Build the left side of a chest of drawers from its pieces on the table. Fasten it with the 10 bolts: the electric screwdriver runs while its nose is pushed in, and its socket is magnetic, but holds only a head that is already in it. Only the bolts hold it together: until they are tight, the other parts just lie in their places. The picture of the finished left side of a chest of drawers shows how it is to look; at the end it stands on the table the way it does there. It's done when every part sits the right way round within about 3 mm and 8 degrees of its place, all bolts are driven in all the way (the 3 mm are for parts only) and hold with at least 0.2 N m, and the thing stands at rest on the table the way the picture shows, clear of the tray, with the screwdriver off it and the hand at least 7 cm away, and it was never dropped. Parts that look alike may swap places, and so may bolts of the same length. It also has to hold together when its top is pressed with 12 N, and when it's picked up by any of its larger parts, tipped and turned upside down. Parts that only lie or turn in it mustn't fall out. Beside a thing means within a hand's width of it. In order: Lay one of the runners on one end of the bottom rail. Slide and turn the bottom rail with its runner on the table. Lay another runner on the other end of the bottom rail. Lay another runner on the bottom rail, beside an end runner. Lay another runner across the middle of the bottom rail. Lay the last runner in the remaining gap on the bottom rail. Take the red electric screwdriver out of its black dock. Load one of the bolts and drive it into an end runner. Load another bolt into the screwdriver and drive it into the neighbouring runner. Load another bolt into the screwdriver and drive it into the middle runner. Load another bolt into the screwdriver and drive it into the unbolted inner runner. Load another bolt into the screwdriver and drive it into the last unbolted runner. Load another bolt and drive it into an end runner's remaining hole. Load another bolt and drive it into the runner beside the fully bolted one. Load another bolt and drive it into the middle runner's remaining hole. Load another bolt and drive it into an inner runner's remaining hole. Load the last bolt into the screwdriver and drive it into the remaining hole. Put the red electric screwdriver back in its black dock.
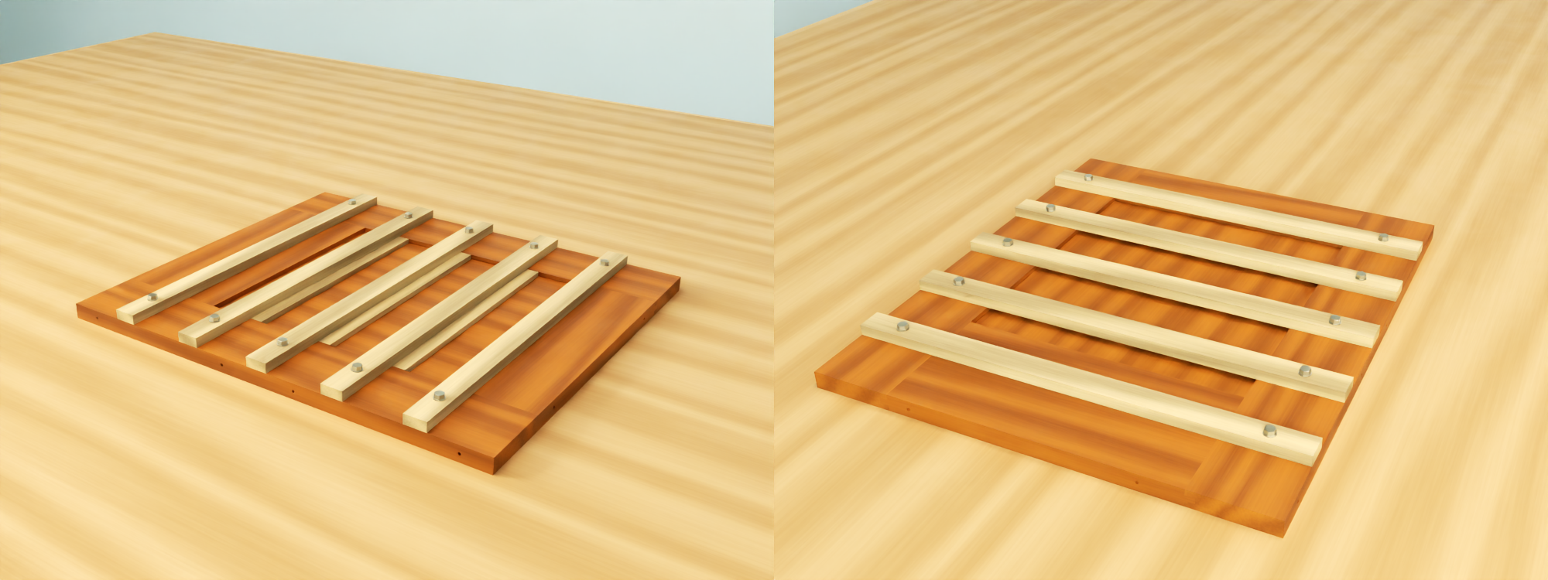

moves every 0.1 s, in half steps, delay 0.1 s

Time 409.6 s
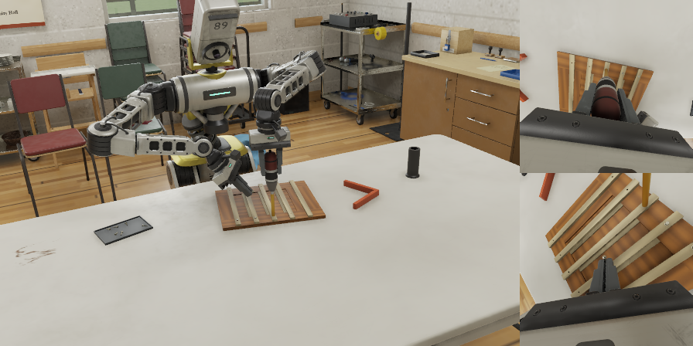C523 R489673612566575504488515402002e386616595 L501645584500600500401500486036e534582647

R542524495477476489500
R512530495492492496500
R502522496
R500512496
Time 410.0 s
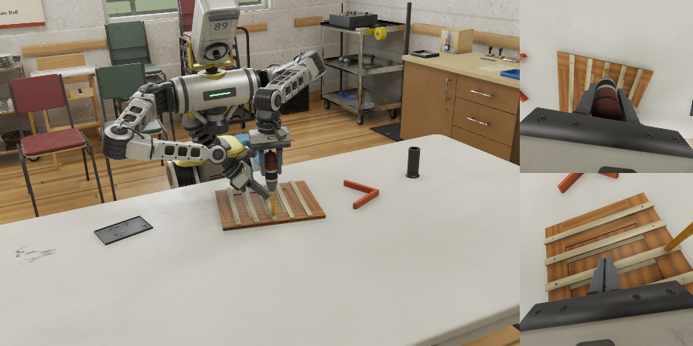C523 R498677612570571504506500400002e391619594 L501644584500600500401500486036e534582647

hold
hold
hold
hold
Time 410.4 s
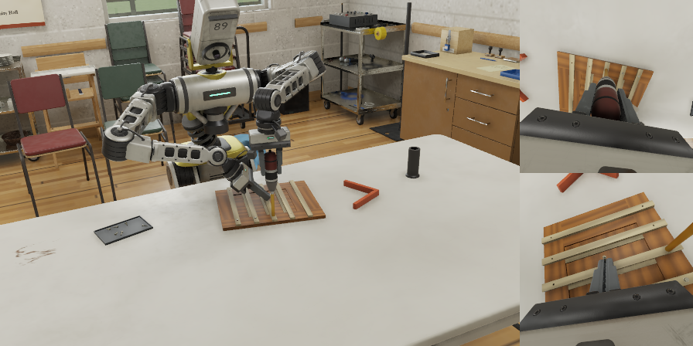C523 R498677612571570504506499400002e391620594 L501644584501600500401500486036e534582647

hold
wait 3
L500504500
L500498500
L500492500
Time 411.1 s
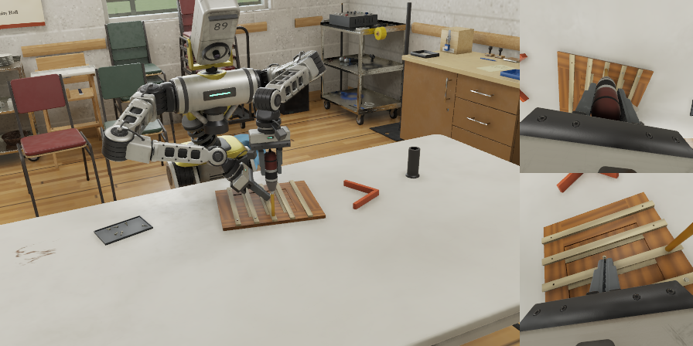C523 R498677612571570504506499400002e391620594 L501644584501600500401501486036e534581647

L500484500
L500466502
R498504496 L500448508498500504500
R496488496500500502500 L506442528493500514500
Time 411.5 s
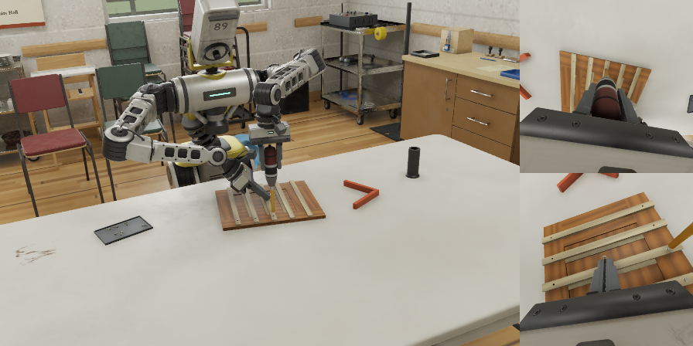C523 R498677612571570504506499400002e391619594 L501638585499600499401499486036e535579649

R488470493500496502500 L513442549490500527500
R469460488500484502500 L516454565486500535500
R447462479500472502500 L516470573484500537500e604502590
R438464474502468500500e439464514 L517476577484500539500
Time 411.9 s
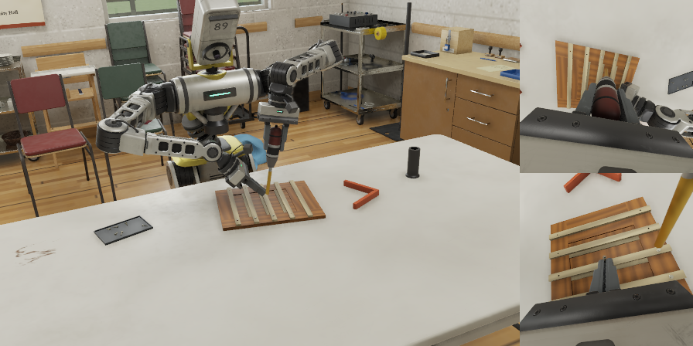C523 R491670609569572512518499402002e384609595 L504628598476596489404475487036e555576665

R438466474502466498500e435508522 L517474579484500541500e590532603
R451476481502470498500 L508488570486500537500
R473490492502480498500 L493508553488500531500
R492504498502488498500 L486526533493502522500
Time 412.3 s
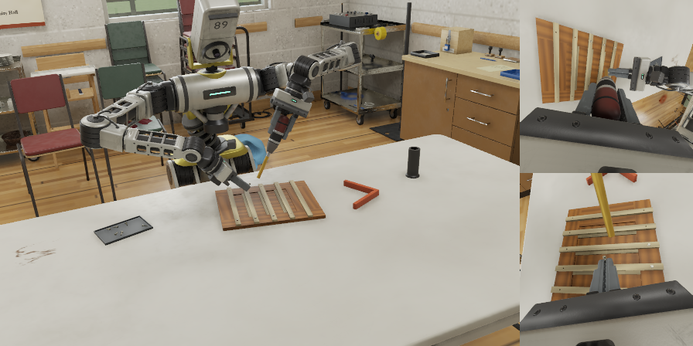C523 R481665605566570528538500408002e374611598 L505627613450584478415447492036e571584685

L483528509
L486522497
L492510498500500500500
R500498500
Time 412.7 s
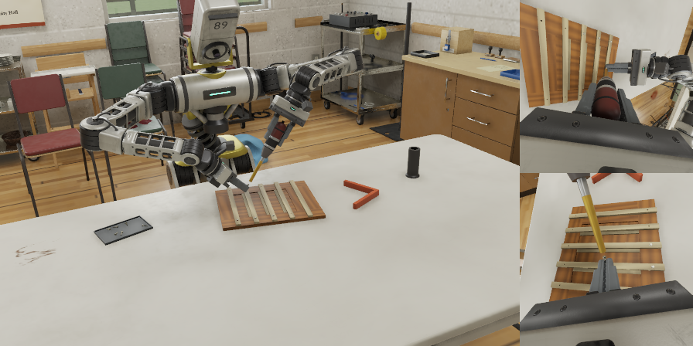C523 R481665605566570529540500408002e374612598 L502631613448582478417445493036e572587685

hold
hold
hold
hold
hold
hold
hold
hold
hold
L500498500
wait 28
R502498502
R504496502
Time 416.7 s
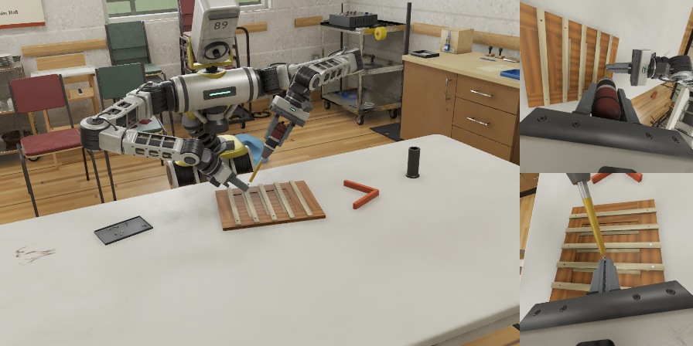C523 R481665605566570529539500408002e374612598 L502631614448582478417445493036e572587685

R504494502
R504494502
R504494502 L500498500506490504500
R504496498 L500498500517474509500
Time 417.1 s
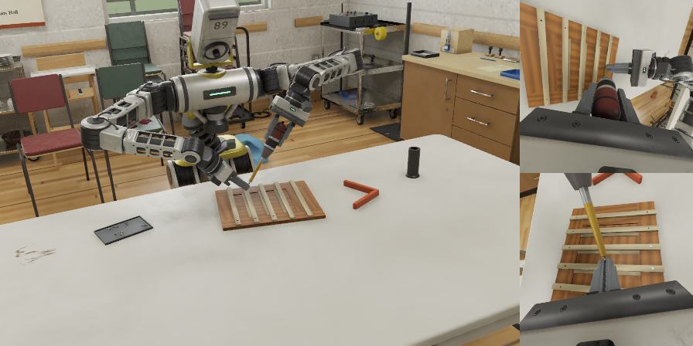C523 R482664605566570528539500408002e375612598 L502631614448582478417445492036e572587685

R502500498 L502498500523462511500
R502500504 L500498500527458512500
R498500506 L500500502527460512500
R496496502 L500498500525460513500e496484504
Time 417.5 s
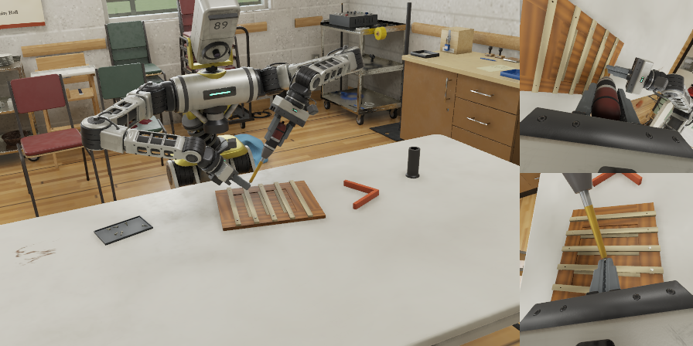C523 R482663605566570528539500408002e375611598 L502631614448582478428443459036e572585686

L500500500525458513500
R502496500 L500500500527458510500
L500500500527458510500
L500498500527460510500
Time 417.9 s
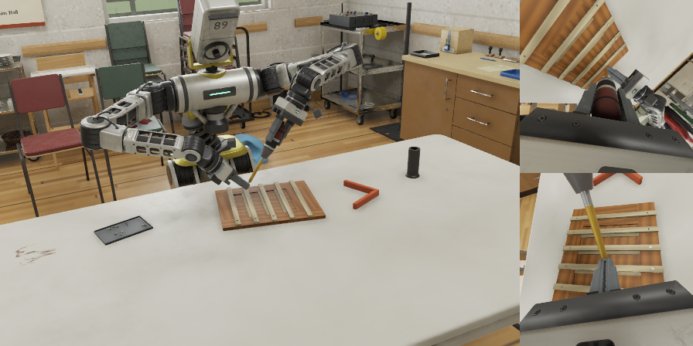C523 R482663605566570528540500408002e375611598 L502631614447582477451449429036e571582687

L500500502525460511500
L500500502527460510500
L500500500527458510500
R500500500 L500498500527458510500
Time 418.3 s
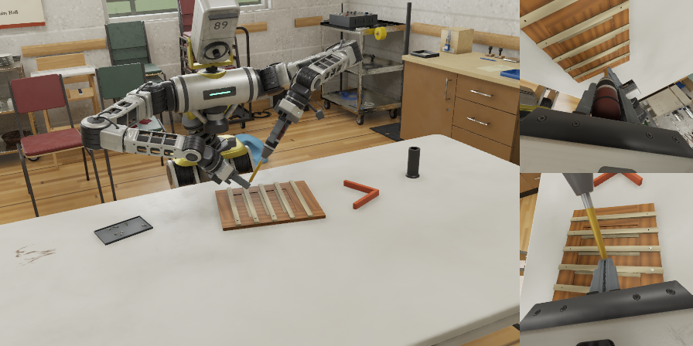C523 R482663605566570529540500408001e375611598 L502631614447582477481462410036e570580687

L500498502527460510500
L500500502527460510500
L500500502527458510500e490480503
L500498500527458510500
